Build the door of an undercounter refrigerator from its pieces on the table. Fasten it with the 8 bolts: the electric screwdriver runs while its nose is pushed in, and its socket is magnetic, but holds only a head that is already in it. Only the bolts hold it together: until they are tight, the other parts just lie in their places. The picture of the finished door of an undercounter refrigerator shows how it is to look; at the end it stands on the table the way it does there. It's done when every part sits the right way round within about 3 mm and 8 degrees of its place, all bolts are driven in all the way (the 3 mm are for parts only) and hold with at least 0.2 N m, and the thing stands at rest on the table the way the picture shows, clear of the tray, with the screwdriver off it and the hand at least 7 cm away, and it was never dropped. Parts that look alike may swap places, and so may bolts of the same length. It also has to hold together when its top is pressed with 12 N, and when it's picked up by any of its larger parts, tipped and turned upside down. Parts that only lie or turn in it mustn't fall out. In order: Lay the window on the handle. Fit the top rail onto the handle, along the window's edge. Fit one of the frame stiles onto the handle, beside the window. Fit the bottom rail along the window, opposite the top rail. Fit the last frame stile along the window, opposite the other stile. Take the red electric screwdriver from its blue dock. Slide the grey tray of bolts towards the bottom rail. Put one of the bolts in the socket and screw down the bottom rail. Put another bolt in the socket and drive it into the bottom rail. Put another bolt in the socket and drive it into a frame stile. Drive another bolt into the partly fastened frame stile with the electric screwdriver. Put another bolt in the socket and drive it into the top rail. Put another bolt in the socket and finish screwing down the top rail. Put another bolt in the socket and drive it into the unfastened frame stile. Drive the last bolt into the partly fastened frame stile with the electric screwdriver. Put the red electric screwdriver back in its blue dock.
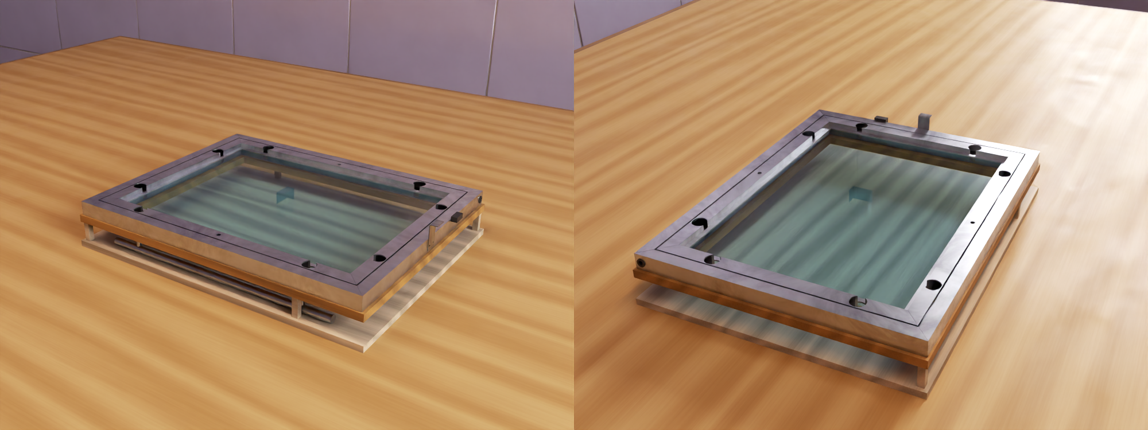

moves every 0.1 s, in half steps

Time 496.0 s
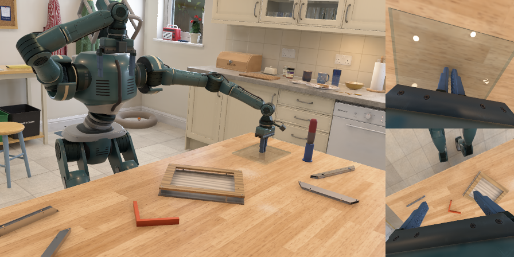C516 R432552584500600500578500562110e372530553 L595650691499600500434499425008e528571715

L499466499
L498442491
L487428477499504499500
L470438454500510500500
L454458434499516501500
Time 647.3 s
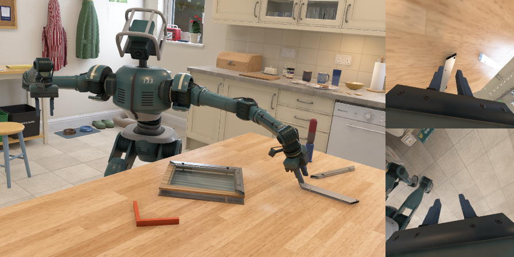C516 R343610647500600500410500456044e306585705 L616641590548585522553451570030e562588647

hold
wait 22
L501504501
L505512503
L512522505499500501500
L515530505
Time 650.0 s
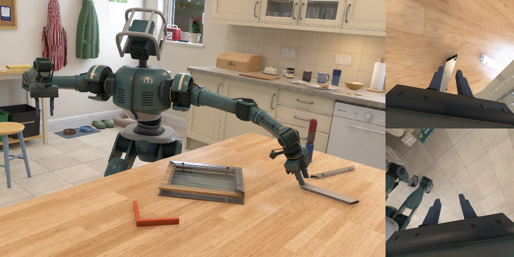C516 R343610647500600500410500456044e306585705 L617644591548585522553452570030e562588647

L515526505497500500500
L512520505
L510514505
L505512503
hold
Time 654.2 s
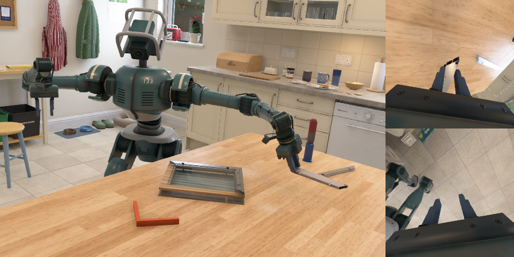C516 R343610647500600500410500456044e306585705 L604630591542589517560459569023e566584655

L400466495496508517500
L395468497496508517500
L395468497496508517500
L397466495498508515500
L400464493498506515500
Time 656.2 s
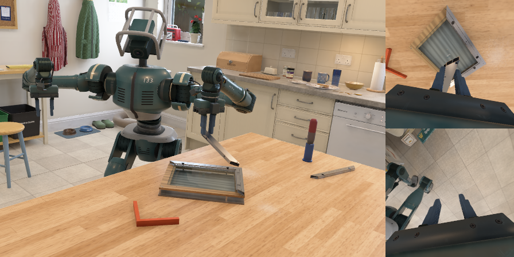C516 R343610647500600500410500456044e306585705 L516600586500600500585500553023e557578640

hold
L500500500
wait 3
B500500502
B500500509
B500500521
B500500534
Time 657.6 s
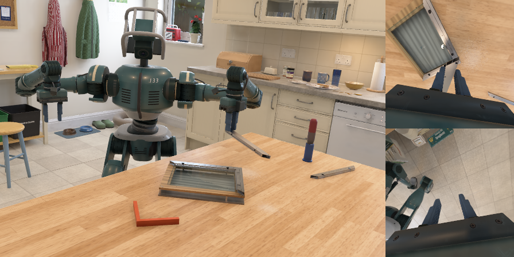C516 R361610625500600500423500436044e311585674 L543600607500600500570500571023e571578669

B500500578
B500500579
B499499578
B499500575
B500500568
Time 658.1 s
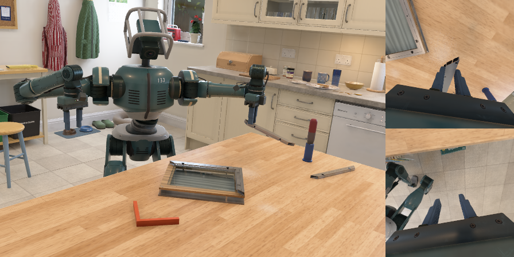C516 R388610606500600500444500417044e327585638 L569600641500600500547500588023e577578708

B500500561
B500499552
B500499542
B500500530
B500500517
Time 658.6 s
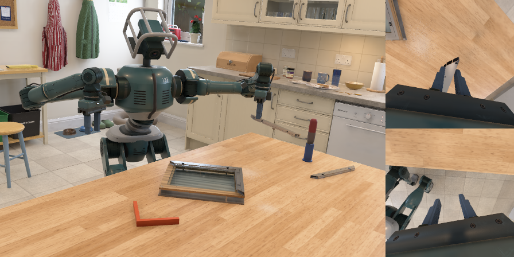C516 R408610598500600500460500408044e342585619 L579600664500600500531500595023e576578732

hold
hold
hold
hold
hold
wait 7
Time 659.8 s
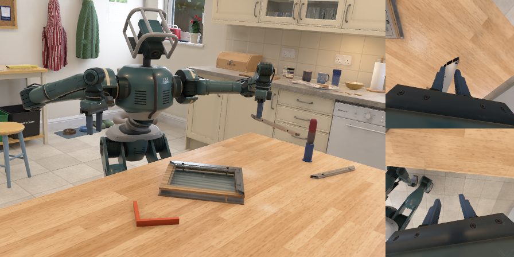C516 R409610598500600500461500408044e343585618 L579600665500600500530500595023e575578733

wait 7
R500500500500500500505
R503500500501502499500 L497500497499500501500
R509498498506504498500 L491498492497500503500
R519498497512506495497 L480498486494500505500
R529496496517510493500e518498484 L467498478491500511500
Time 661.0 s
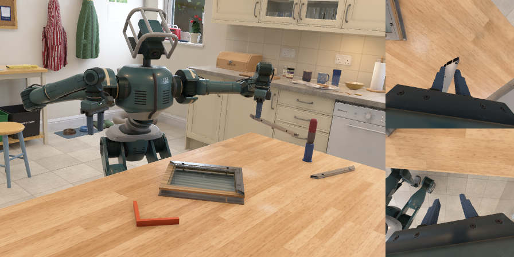C516 R411610597502600504458505409046e344586617 L577600664498600498530502595023e576578733

R537496494522516489500 L455498468486500518500e500504494
R543496491526520487500e524502479 L444498461483500520500
R545498490528520486500 L437500457482500522500
R546492491529520485500 L433498452480500523500
R546492494529520485500 L433498452479500524500
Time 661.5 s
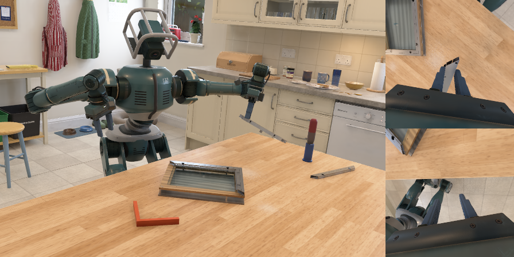C516 R422608595516595526446531421046e351587611 L563600654480597484527522594023e576580730

R546492491529520485500 L436496452479500524500e500504497
R547492490528520486500 L436492452477500523500
R547492490528520486500 L435492454480500523500
R547492490528520486500 L435494454480500523500
R547488490529520485500 L436494455480500523500
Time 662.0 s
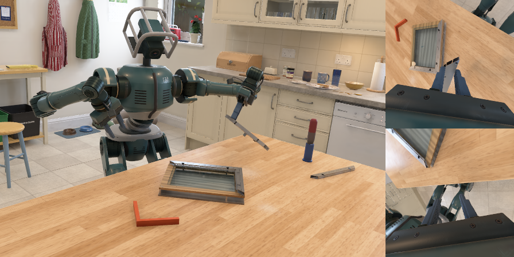C516 R434606593534582545439556444046e357589608 L545598641460586467521543588023e576583728

R549488489528520483500 L437494457479500524500
R549490489529520485500 L436494455479500524500
R549490489528520486500 L435494454479500524500e499514487
R548490487528520486500 L436492455479498521500
R546488486529520485500 L436490455479498521500
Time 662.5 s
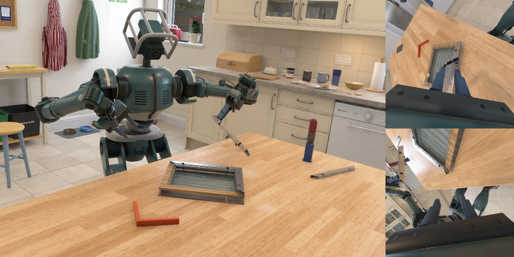C516 R447603590553563556440575472046e363594605 L528596630444568452509562578023e575587724

R546488486529520485500 L435490456480500523500
R548488484528520486500 L437494457479500524500
R549488483528520486500 L436494458479500524500
R548488484529522485500e520530501 L437494457480500523500
R546490486529522485500 L436490455480500523500
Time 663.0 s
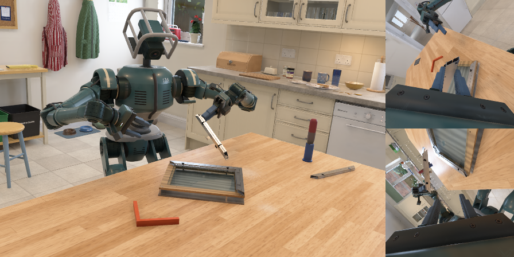C516 R459600585571539558449586504046e369600604 L511594618432545442494575565023e574594717

R546490486529520485500 L439490455479500521500
R546490483528520486500 L440492457480500523500
R549488486528520486500 L442492458480498523500e481538461
R553488490528518486500 L440492460480498523500
R558494502522514489500 L447494464480500520500
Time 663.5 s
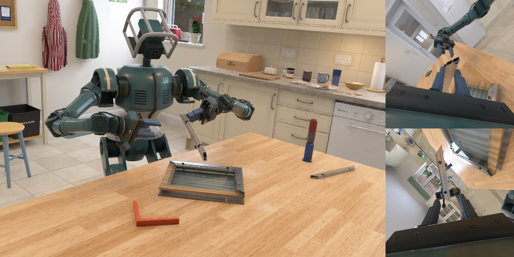C516 R472597582584515552464587535046e373607605 L495592607425519436477583551023e569604706

R563500514513510494500 L457494469483500517500
R553502520506506498500 L470494478489500512500e483524475
R536502516 L480496486494500508500
R518500508 L488498492496500504500
L495498497
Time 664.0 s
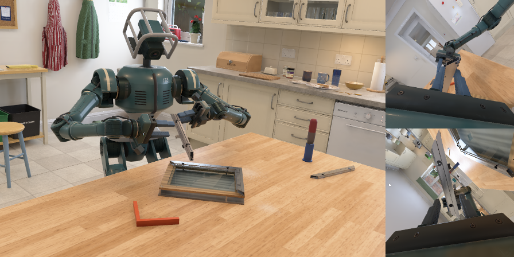C516 R484597585587509548468585542046e378610604 L487591601424505435469585543023e564611700

hold
hold
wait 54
R507502505
R518502508499500499500
R525504513
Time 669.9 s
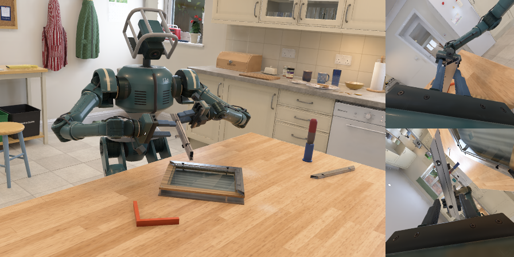C516 R485598586587509548469586541046e379610604 L487591601424505435469585543023e564611700

R529504514499502499500
R525504513
R518502511
R509500508
hold
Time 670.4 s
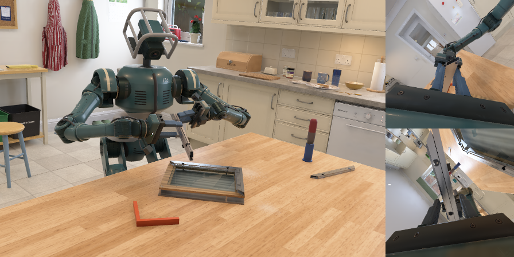C516 R491598589588508547470586541046e382611604 L487591601424505435469585543023e564611700

hold
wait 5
R501500499500500500460
R500500500500500500460
R500500500500500500460
R500500500500500500466
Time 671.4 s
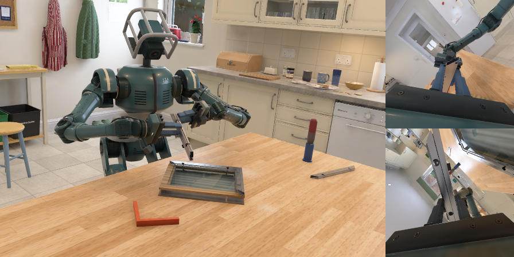C516 R491598589588508547470586541025e382611604 L487591601424505435469585543023e564611700

hold
hold
hold
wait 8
L500500500500500500516
hold
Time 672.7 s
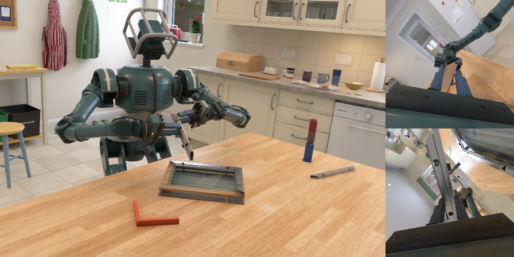C516 R491598589588508547470586541023e382611604 L487591601424505435469585543032e564611700

hold
hold
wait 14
R496500498 L503500503
R488498492 L509500510
R479502489497500503500 L521500521
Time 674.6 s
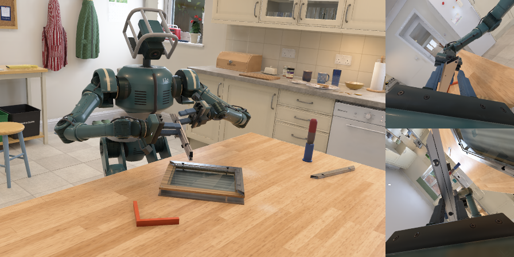C516 R490598588588508547470586541023e381611604 L488591602424505435469585543039e565611701

R474508489494500511500 L538500533501500499500
R478514493490500519500 L548502543504500496500
R489520499487502528500 L551506551509500489500e526472562
R498524507483500532500 L549512553515500484500
R501524507483500532500 L549516553518500478500
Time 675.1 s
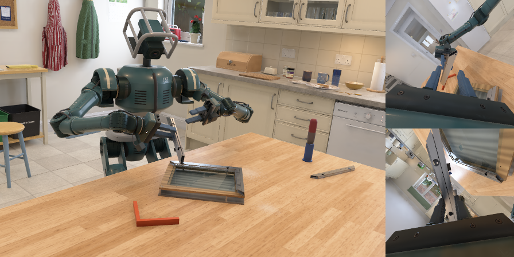C516 R486602587584529545454582533023e378604602 L500592614425514435474584548039e570607715

R502526509484502533500 L546518552523500474500
R501526507484502533500 L545518551524500473500
R498526507483500532500 L544518552524502473500
R498526504483500532500 L542518551524502473500
R498524504484500533500 L541516552523500472500
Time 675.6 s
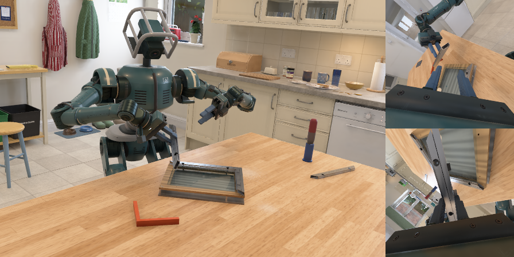C516 R486609589572559538432570522023e380595600 L512597627432544442494576565039e574596727

R498522504484502533500 L542516554523500472500
R498524507483502532500 L546518552524500473500
R498524507483500532500 L546518552524500473500
R497522505483500532500 L546516552524500473500e501472523
R497520505484502533500 L546514552524500473500
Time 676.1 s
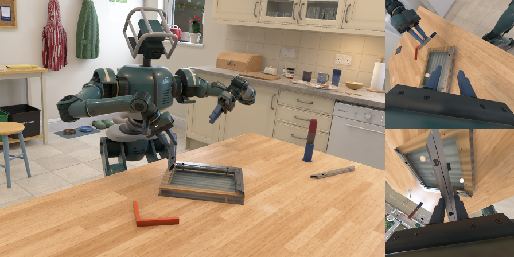C516 R485615590551582526414549513023e387587597 L524601641447571454511560579039e575588734

R497520505484502533500 L546516552524502473500
R497522505483500532500 L545516554523502474500
R497520505483500532500 L545516554524500473500
R497520505483500532500 L545514557523500472500
R496522504484502533500 L546514555524500473500
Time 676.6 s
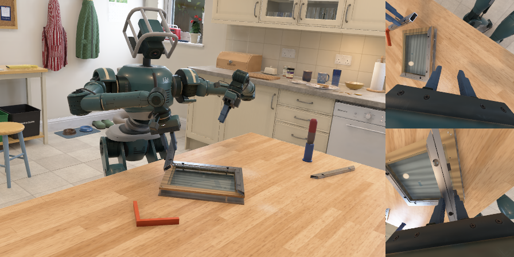C516 R484621592525596512403524509023e397581596 L536605655467590471523538590039e575584738

R494526505485502532500 L548514554524500473500
R494528505484500527500 L548512551524500473500
R496536504487500522500 L546512552524500473500
R497542503492500515500 L545512551523500474500
R499548501497500508500 L540512545520500477500
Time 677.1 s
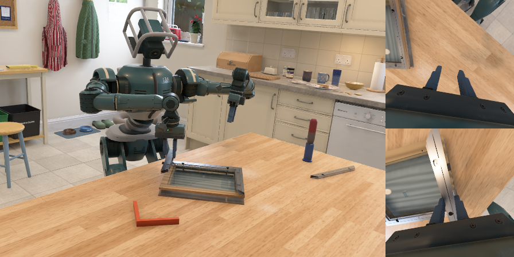C516 R483630593502600501400502508023e407579597 L549609669490599491529512595039e574582741

R499546501498500504500 L532508536515500481500
R500536500 L521504524512500487500
R500522500 L512502513507500493500
L504502504503500497500
hold
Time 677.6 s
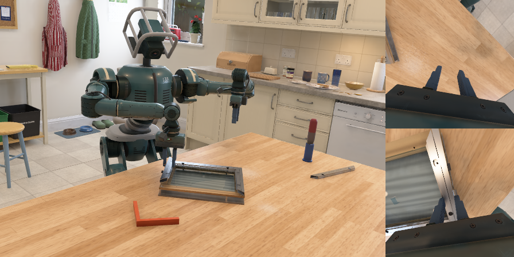C516 R483638593500600500400500508023e408583597 L554610675500600500529500596039e574582742

hold
hold
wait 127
R500502500
R497506500
R494512500
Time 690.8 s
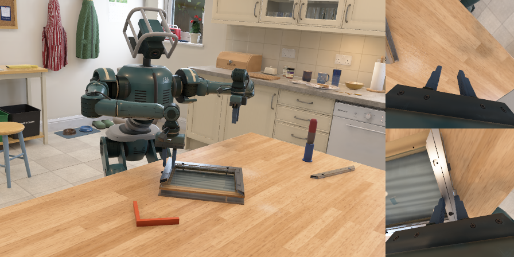C516 R483638593500600500400500508023e407583597 L554610675500600500529500596039e574582742

R496512498
R499512499
R501508499
R503506500
R506502500
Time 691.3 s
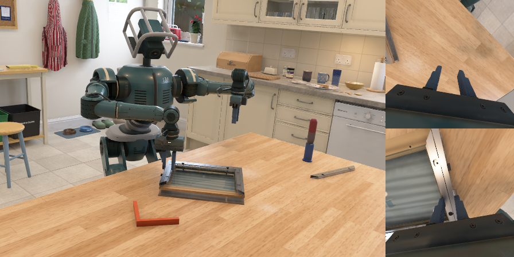C516 R483641593500600500400500508023e407584597 L554610675500600500529500596039e574582742

R506502500
R506500500
R506500500
R507500499
R507500499
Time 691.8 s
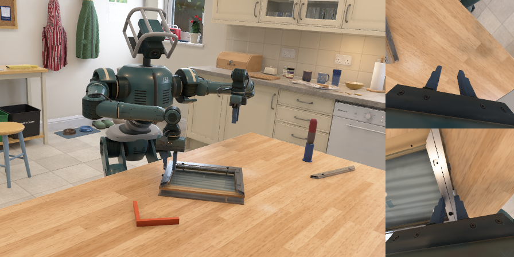C516 R484641593500600500400499508023e409584597 L554610675500600500529500596039e574582742

hold
R504500499
hold
R501502499
R500502500
R499502501
R497502500
R499502499
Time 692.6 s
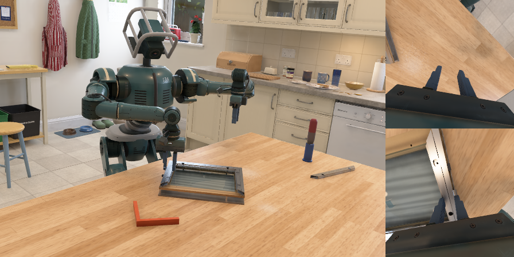C516 R483641593500600500400500508023e408585597 L554610675500600500529500596039e574582742

R501502499
hold
R500502500
R499502501
R499504501
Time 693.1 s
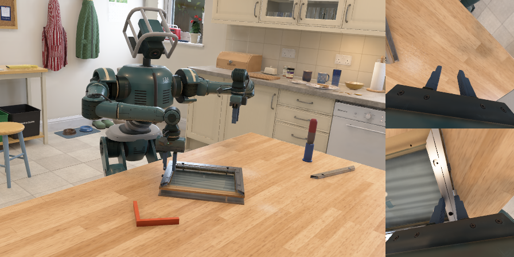C516 R483642593500600500400500508023e408585597 L554610675500600500529500596039e574582742

R497504500
R497502497
R499502496500500500500
L500500500
R502502496
L500500500
R501504499
R500504500
hold
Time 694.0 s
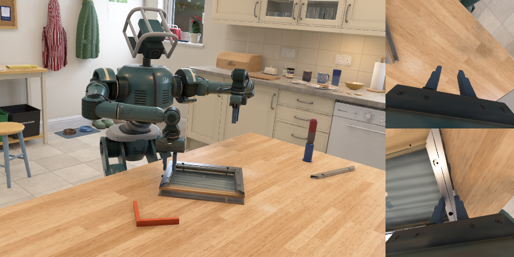C516 R483642593500600500400500508023e408585597 L554610675500600500529500596039e574582742

R500506500
hold
R499508501
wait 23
R499506501
R500502500
R500498500500500500515
R500498500500500500513
hold
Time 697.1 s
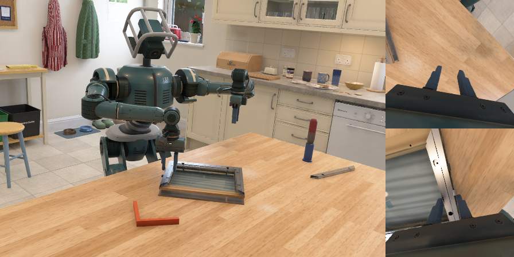C516 R483642593501600500400501508037e408585597 L554610675500600500529500596039e574582742

hold
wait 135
R500498500
R500488500
R500476500
R497458500
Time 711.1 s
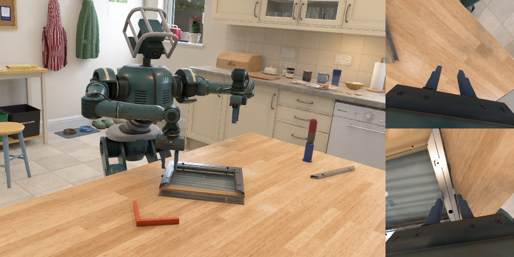C516 R483639593501600500400501508036e408584597 L554610675500600500529500596039e574582742

R487448498
R465448491
R443460484
R425474478
R414484475e418488501
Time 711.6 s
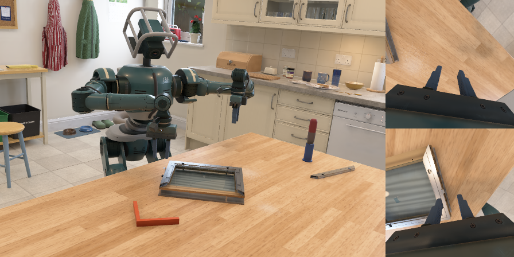C516 R472628590501600500400501508036e397579596 L554610675500600500529500596039e574582743

R410490473 Le499496501
R408492475
R409492476
R409494476
R409490476
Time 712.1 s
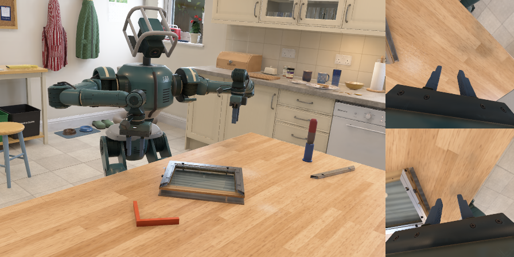C516 R448625584501600500400501508036e374577600 L554610675500600500529500596039e574582743

R408490477
R408492477
R415492476
R426494480
R440494484
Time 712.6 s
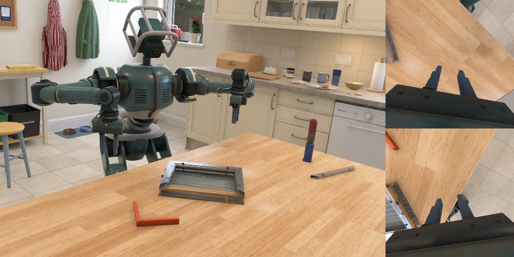C516 R426623578501600500400501508036e356577608 L554610675500600500529500596039e574582743

R458496489
R475498493
R489500496
hold
R500500500
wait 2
